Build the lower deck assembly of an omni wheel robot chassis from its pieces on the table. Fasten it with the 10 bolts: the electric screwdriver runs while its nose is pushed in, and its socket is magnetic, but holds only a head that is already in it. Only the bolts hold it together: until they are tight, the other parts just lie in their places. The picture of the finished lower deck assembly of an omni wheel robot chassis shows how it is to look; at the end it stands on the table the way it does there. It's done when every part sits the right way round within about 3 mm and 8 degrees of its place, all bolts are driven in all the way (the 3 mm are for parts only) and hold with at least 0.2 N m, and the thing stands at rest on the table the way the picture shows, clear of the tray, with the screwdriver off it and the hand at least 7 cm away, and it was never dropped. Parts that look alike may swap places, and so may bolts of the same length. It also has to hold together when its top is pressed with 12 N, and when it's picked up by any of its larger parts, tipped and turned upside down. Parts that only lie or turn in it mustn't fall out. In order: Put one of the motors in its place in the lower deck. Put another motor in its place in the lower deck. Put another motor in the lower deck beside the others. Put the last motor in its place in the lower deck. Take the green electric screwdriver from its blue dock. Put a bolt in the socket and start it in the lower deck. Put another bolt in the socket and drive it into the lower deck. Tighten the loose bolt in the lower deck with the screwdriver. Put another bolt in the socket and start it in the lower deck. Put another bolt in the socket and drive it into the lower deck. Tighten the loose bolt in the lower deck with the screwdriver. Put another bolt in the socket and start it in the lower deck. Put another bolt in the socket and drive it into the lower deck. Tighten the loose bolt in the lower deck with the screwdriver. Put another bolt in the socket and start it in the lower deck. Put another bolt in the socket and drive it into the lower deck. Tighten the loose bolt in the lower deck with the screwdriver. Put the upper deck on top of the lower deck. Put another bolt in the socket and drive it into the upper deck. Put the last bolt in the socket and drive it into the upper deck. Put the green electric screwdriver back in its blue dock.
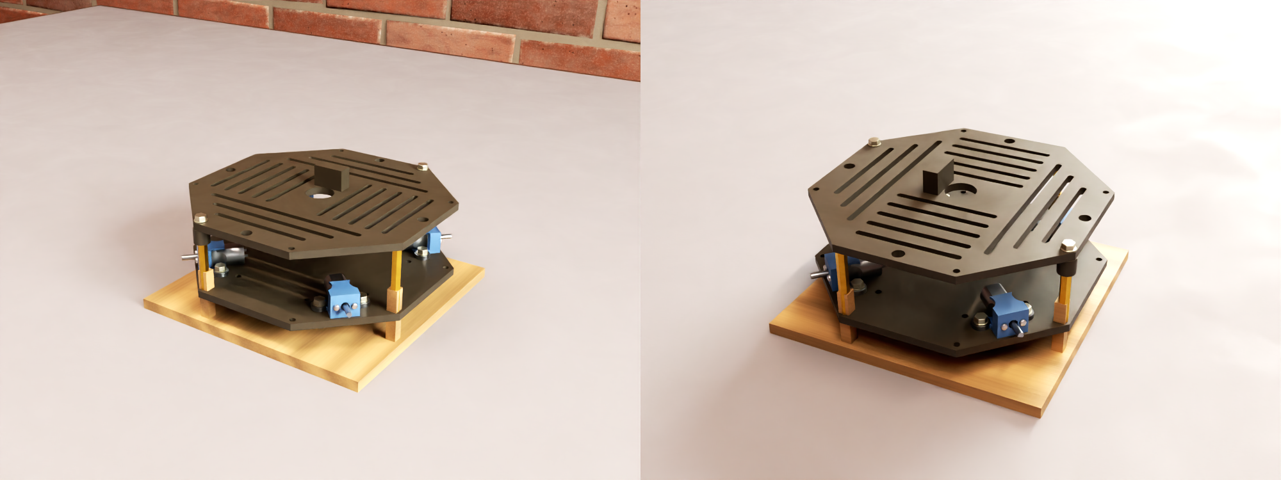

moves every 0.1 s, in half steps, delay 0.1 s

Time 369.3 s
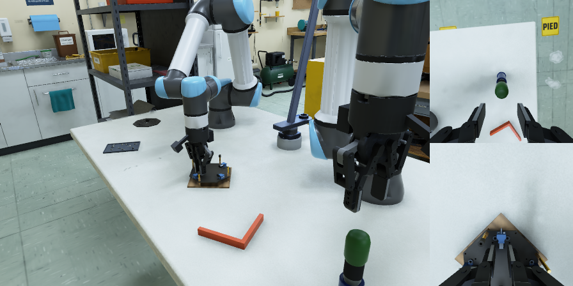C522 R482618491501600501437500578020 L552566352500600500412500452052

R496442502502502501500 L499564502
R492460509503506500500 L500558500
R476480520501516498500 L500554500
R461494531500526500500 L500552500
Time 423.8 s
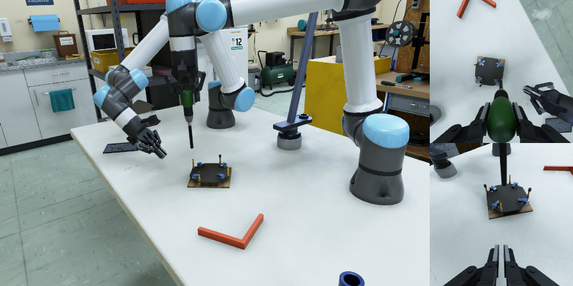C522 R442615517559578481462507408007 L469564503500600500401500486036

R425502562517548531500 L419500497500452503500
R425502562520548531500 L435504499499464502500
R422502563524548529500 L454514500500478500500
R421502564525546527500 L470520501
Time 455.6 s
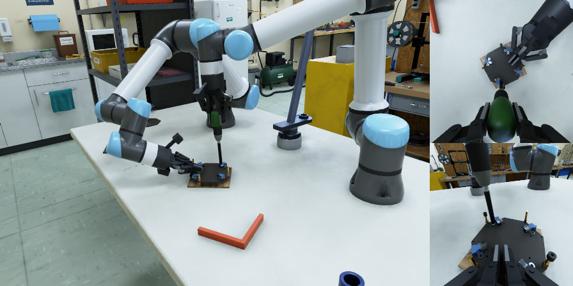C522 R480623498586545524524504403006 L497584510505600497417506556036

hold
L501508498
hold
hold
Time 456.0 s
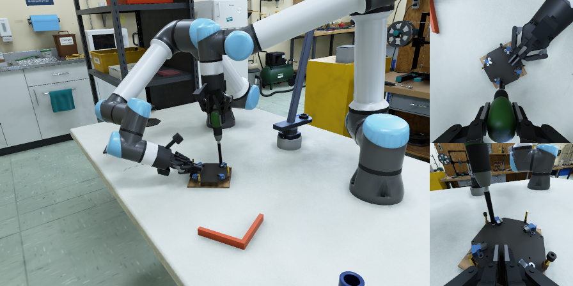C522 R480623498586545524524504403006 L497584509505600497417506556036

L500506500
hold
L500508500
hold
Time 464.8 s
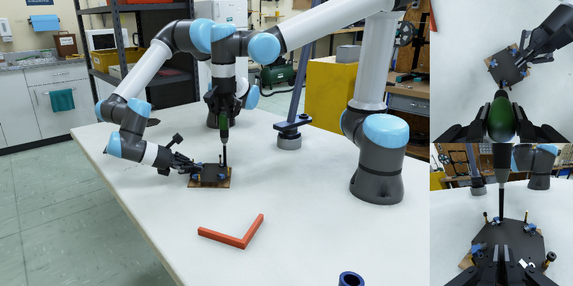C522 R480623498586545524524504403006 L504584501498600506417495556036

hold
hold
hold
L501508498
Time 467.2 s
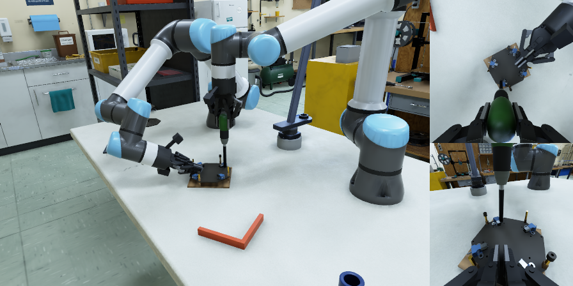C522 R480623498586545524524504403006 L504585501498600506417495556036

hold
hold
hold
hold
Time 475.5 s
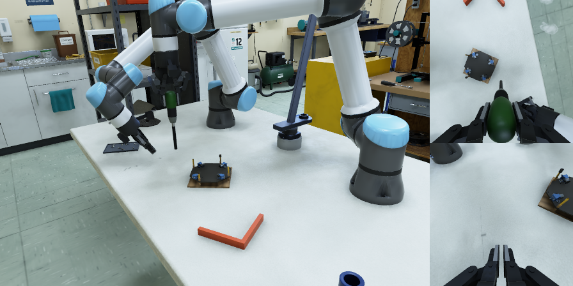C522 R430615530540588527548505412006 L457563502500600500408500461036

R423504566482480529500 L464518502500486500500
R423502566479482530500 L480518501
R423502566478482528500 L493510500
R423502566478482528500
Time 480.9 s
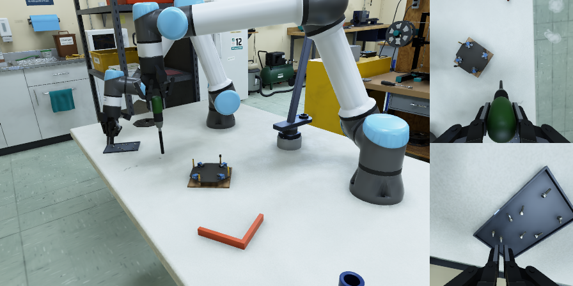C522 R379625573483597481578501437006 L449567502500600500412500452036

R498510499
R500510500
R500510500
R500510500
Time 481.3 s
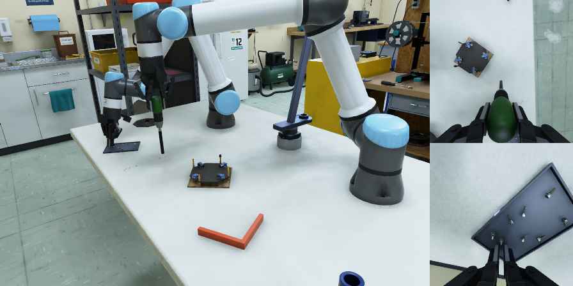C522 R379627572483597481578501437006 L449567502500600500412500452036

R500508500
R500506500
R500500500
hold
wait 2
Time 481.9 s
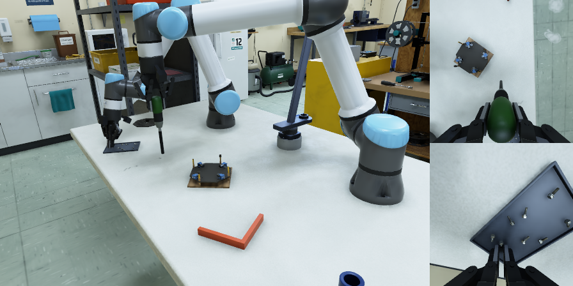C522 R379628572483597481578501437006 L449567502500600500412500452036

hold
hold
hold
hold
R500500500500500500494
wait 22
R500498500
R500488500
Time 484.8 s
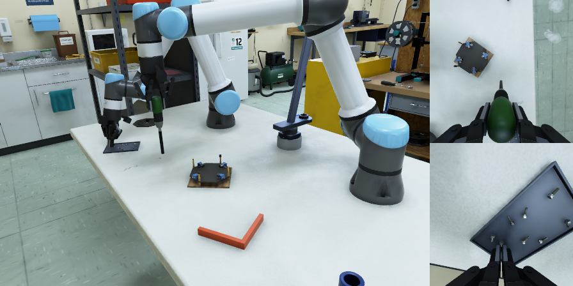C522 R379627572483597481578501437002 L449567502500600500412500452036

R500472500
R505454493
R511442484501500498500
R522456469508508491500
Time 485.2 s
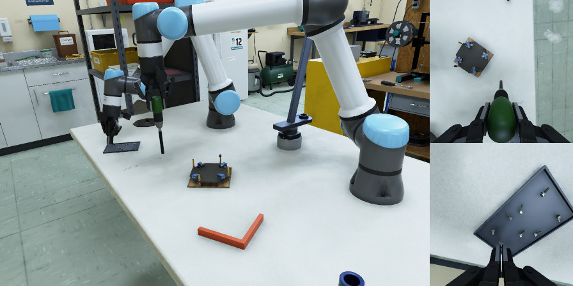C522 R380620571483597480578501437002 L449567502500600500412500452036

R531476456519516484500
R543490442527524475500
R554496430530532467500
R558500423531536463500
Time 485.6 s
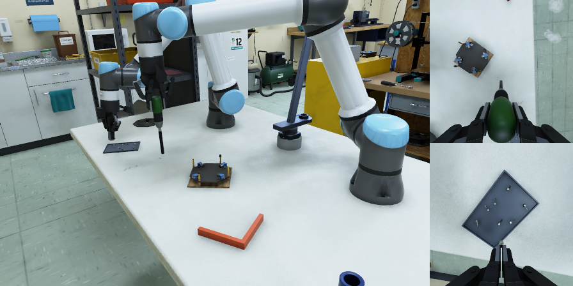C522 R387615560495600497568501426002 L449567502500600500412500452036

R558502423530536460500
R558500421526536455500
R556498420522536454500
R557500418519536452500
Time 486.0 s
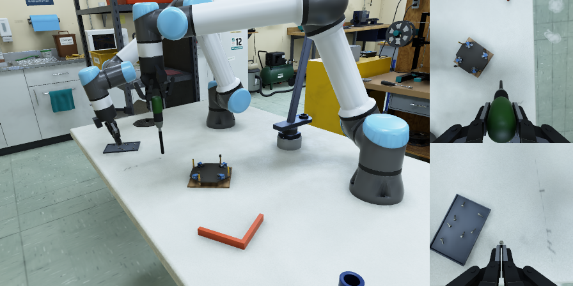C522 R400615543526595515545501411002 L449567502500600500412500452036

R557500418515536450500
R557498418512536448500
R557496418509538448500
R557498418508538447500
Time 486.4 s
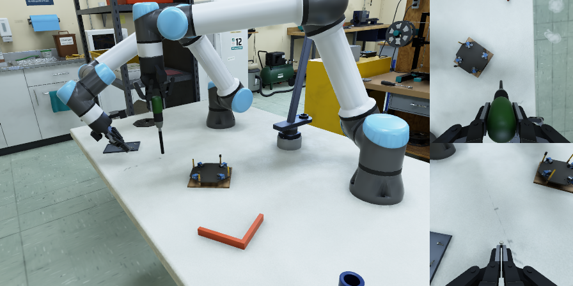C522 R413614525561578514521501402002 L449567502500600500412500452036

R554500418502538448500
R546500427499534453500
R537500440497528462500
R522510462497518476500
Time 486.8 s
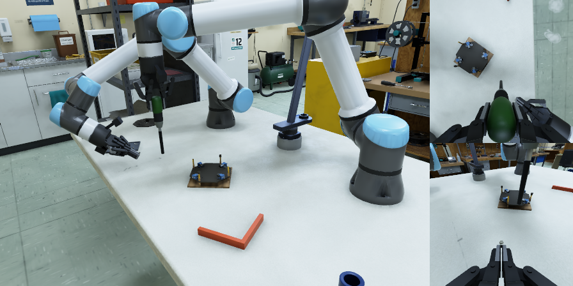C522 R425614509585552497496501400002 L449567502500600500412500452036

R515520479498510486500
R527518489497506493500
R543510494
R559502492
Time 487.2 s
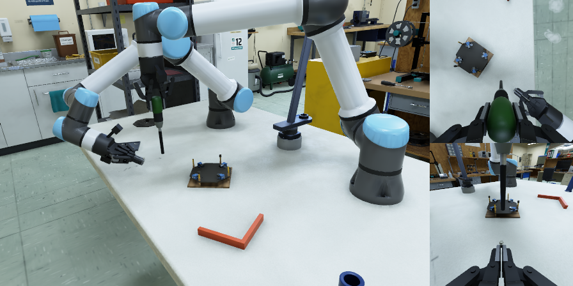C522 R432617504590543491489500401002 L449567502500600500412500452036

R571500493
R561500493
R541500494
R519500497
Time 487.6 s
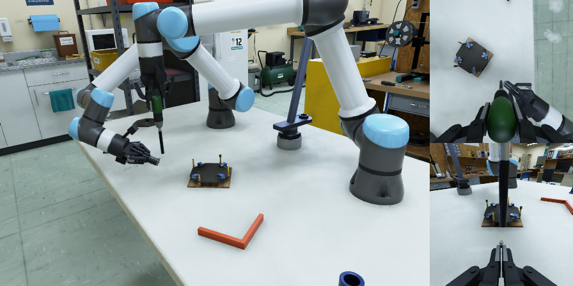C522 R445617503589544491490500401002 L449567502500600500412500452036

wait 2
R500498500
hold
R500500500
hold
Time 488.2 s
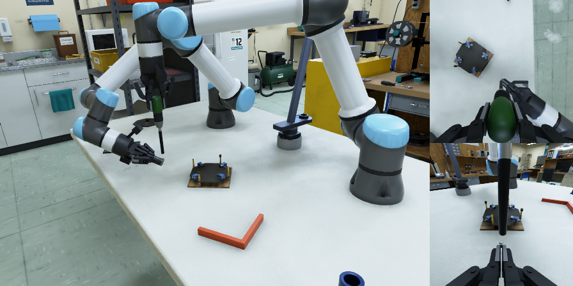C522 R446617503589544490489500401002 L449567502500600500412500452036

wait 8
L499504502
L500512503
L500516503
L499514502
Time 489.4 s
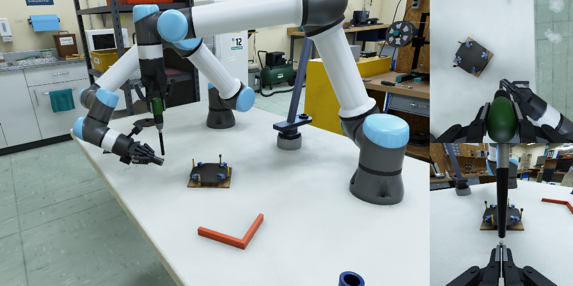C522 R446617503589544490489500401002 L449569502500600500412500452036

L500510500
R500498500 L500508500
L500504500
L500504500
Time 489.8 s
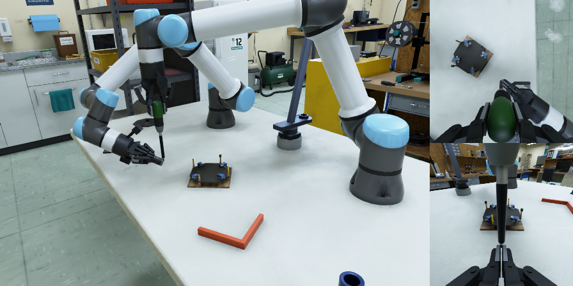C522 R446617503589544490489500401002 L449572502500600500412500452036

hold
L500502500
L500500500500516500500
L500500500500534500500
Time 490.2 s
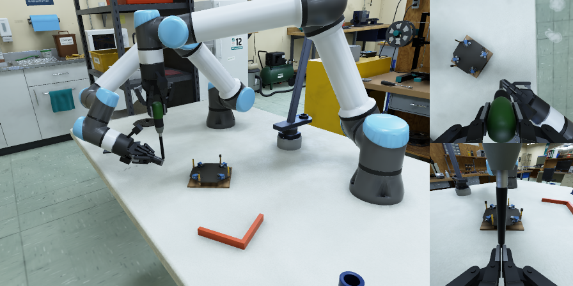C522 R446617503589544490489500401002 L449572502500600500410500457036

L500500500500544500500
L502500501500546500500
L500502500500544500500
L500500500500544500500
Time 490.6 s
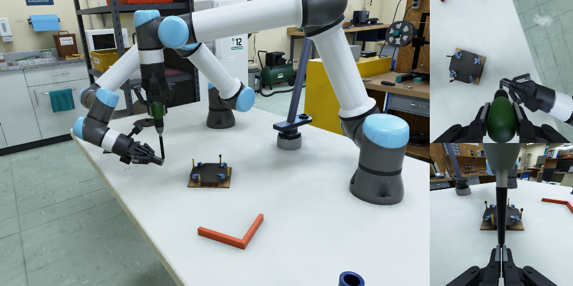C522 R446617503589544490489500401002 L449572502499600500401499489036

L501502498500546500500
L500502500500546500500
L500502500500544500500
L500500500500544500500
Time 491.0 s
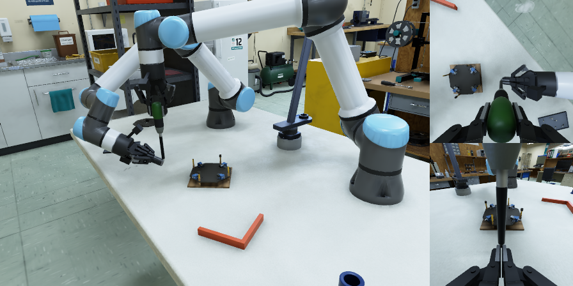C522 R446617503589544490489500401001 L449572502500600500403499524036

L500500500500544500500
L500502500500544500500
L500502500500546500500
L500502500500546500500
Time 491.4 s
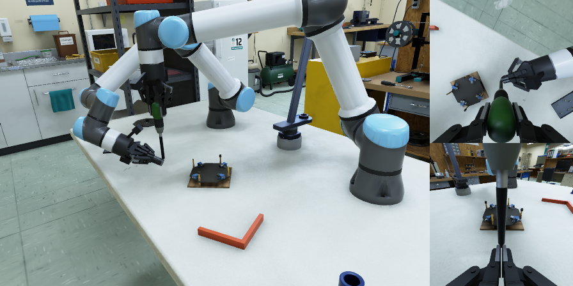C522 R446617503589544490489500401002 L449572502500600501417499556036

L500498500500544500500
L500498500500544500500
L500500500500544500500
L500500500500544500500
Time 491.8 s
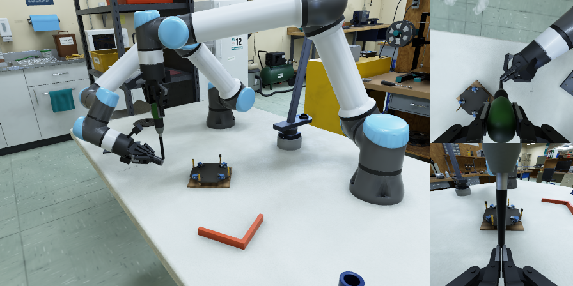C522 R446617503589544490489500401002 L449572502500600501445499583036

L500500500500528500500
L500500500500510500500
hold
hold
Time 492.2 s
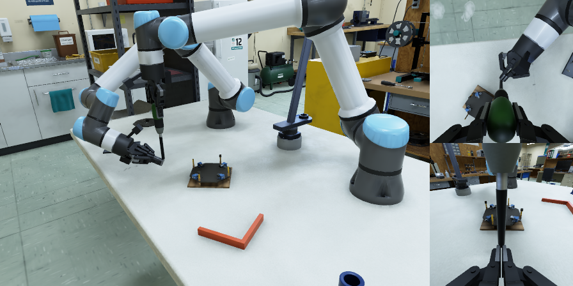C522 R446617503589544490489500401001 L449572502500600501452499588036

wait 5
L500500500500496500500
L500502500500494500500
L500502500500492500500
L500502500500492500500
hold
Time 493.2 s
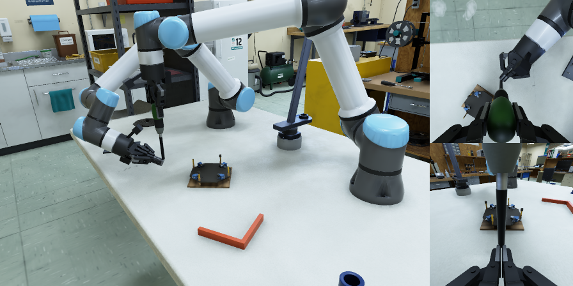C522 R446617503589544490489500401002 L449573502500600501448499585036

L500502500500504500500
hold
hold
hold
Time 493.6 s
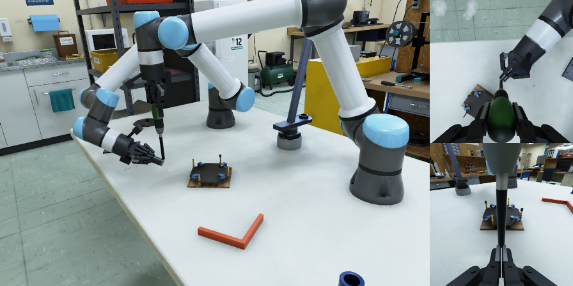C522 R446617503589544490489500401002 L449573502500600501449499586036

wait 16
R500500500501500498514
hold
L500494500
L500482500
R500500500500500500506 L508476503500498500500
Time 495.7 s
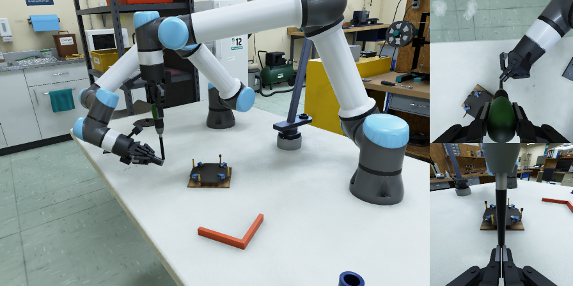C522 R446617503589544491489500401001 L449572502500600501449499586036

L521478505500494500500
R504500498500498500486 L540490509500486500500
R512498494500492500500 L561500513500478500500
R526496487502482501500 L577506519500472500500
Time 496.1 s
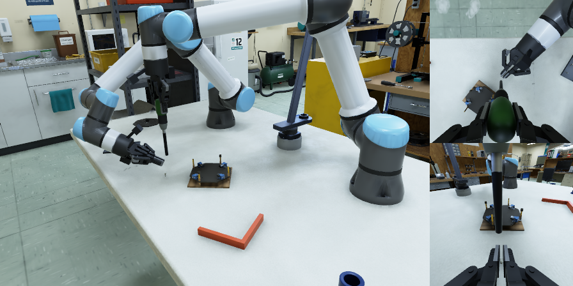C522 R446617502589544492491500400006 L456569503500600501442499582036

R542494478505470503500 L586506521500468500500
R555494473505464503500 L588506520498468499500
R567494474506462502500 L584508519498470499500
R575502484506470502500 L567514515501474498500
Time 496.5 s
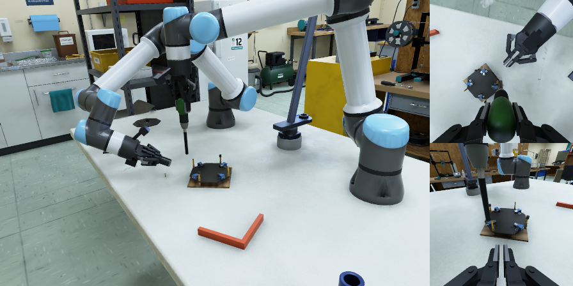C522 R456616497588546513513503401006 L475571508499600500425500566036

R578510500502484501500 L545526509501482498500
R568518511 L523536506501492498500
R557524513 L509534504500498500500
R539526510 L502524501
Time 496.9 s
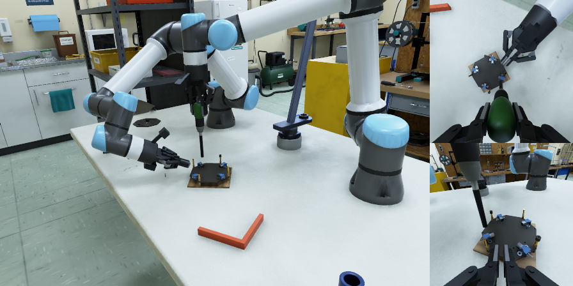C522 R472618497586546524524505403006 L483578510500600501418500557036

R524522504500500500500
R510516502
R503514502
R500510500
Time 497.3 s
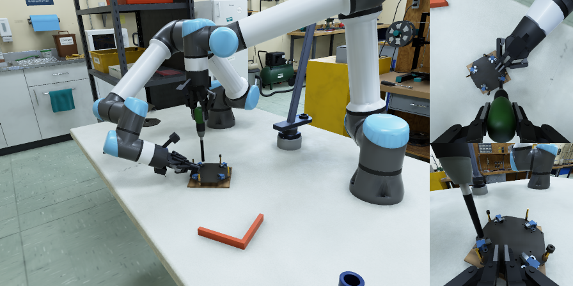C522 R477623498586546524524505403006 L483580510500600500418500557036

R500512500
hold
hold
hold
hold
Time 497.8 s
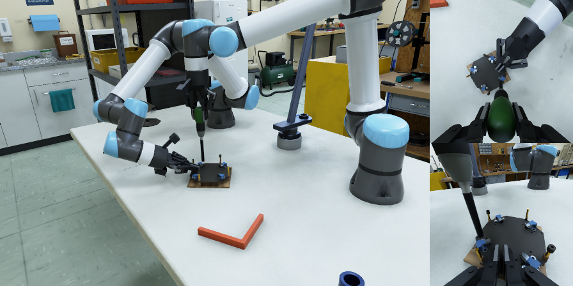C522 R477623498586545523524504403006 L483580510500600500418500557036

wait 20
L500500500
L500502500
L501506498
L501506498
L500504500
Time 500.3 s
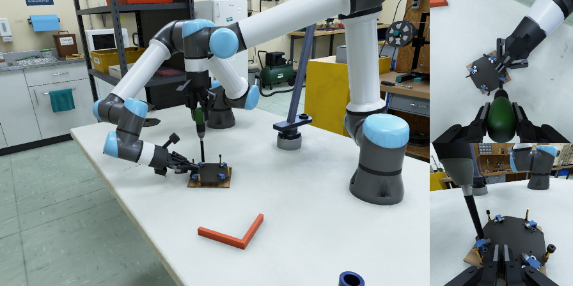C522 R477623498586545523524504403006 L483581510500600500418500557036

L500502500
hold
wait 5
L500500500
L500502500
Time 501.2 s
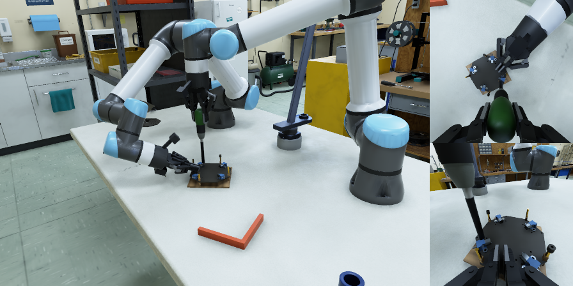C522 R477623498586545523524504403006 L483582510500600500418500557036

hold
L500500500
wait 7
L500500500
hold
L500502500
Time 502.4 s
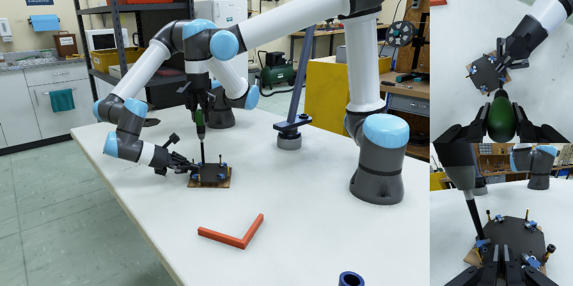C522 R477623498586545523524504403006 L483582510500600500418500557036

hold
hold
hold
hold
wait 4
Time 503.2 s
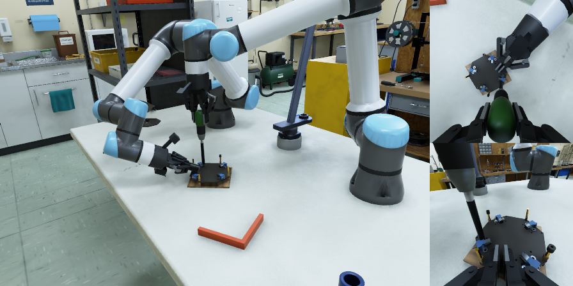C522 R477623498586545523524504403006 L483583510500600500418500557036

L500502500
L498508499
L498510499
L500506500
hold
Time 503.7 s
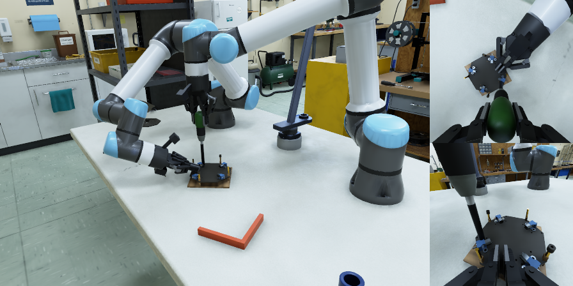C522 R477623498586545523524504403006 L483584510500600500418500557036

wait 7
L500502500
L500498500
L500496500
L500494500
L500496500
hold
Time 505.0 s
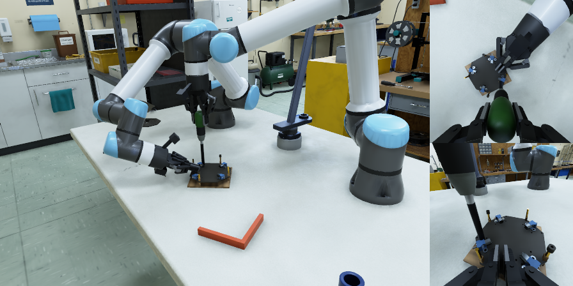C522 R477623498586545523524504403006 L483583510500600500418500557036

hold
hold
hold
hold
hold
hold
L500500500
hold
L500500500
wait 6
L500498500
L500492500
L500486500
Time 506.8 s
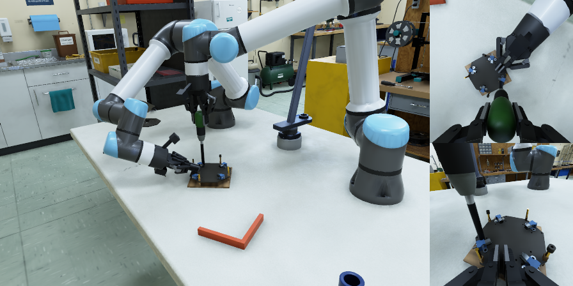C522 R477623498586545523524504403006 L483583510500600500418500557036

L500478500
L500472500
L500466500
L500468500
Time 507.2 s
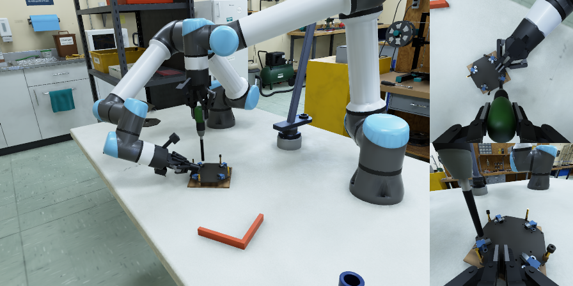C522 R477623498586545523524504403006 L483578510500600500418499557036

L500480500
hold
hold
hold
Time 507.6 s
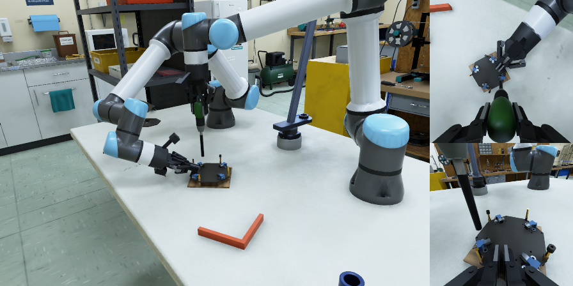C522 R477623498586545523524504403006 L483575510500600500418500557036

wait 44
R497508500 L500494500
R490498498 L500482500
R476484496501500506500 L499464502
R462470498498502513500 L499442502
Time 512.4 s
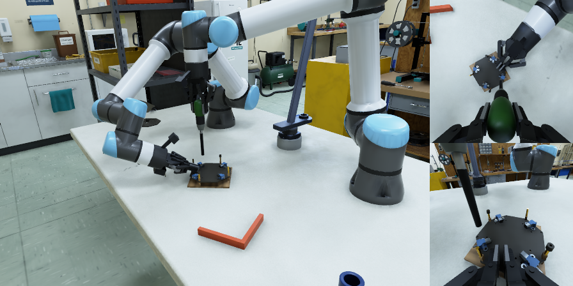C522 R474621498586546524524505403006 L483571510500600500418499557036

R456466501496502524500 L504432498500498500500
R448476508493504541500 L512440489500492500500
R444486514489504554500 L523458474500484500500
R439486518487504561500 L541480455500472500500
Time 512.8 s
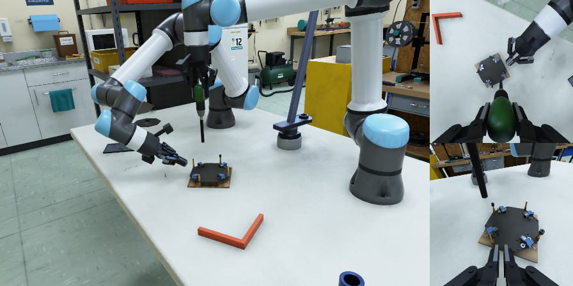C522 R463616499570569518520506402006 L486559507499600500414499552036

R436486519485504563500 L556494441500462500500
R439484518485504563500 L563502434498458499500
R441484518485504563500 L568504430498456499500
R441484518487502561500 L568504430498456499500
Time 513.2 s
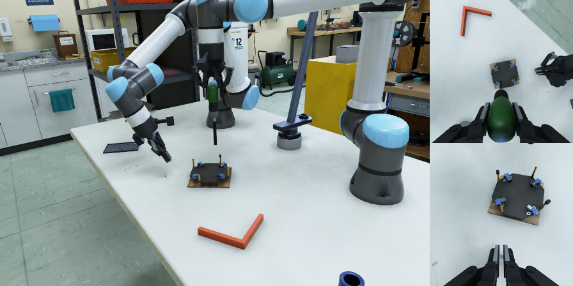C522 R449613503532594508514503401006 L500559493499600501403499522036

R445486516488500555500 L567504432498456499500
R458490512489500544500 L568504430500454497500
R474492509494500530500 L569504429498454499500
R489496505497500515500 L569502429498456499500
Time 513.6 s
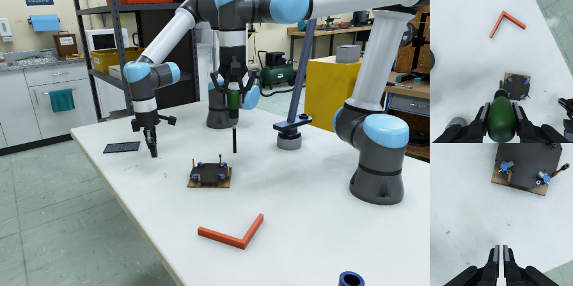C522 R440610506501600500513500401006 L515561478499600501401499488036

R497500500 L567502432498456499500
L561502437498460499500
L553502444498466499500
L537502460498476499500
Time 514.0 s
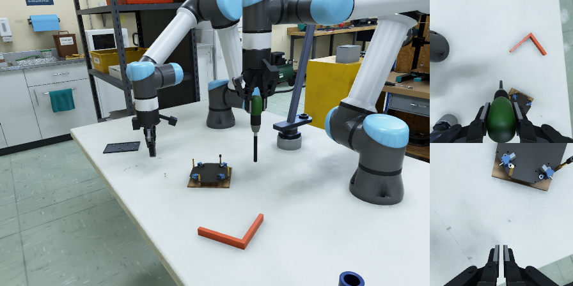C522 R440610506499600500513500401006 L529562463499600500410499457036

L522500476498484499500
hold
L502498497
hold
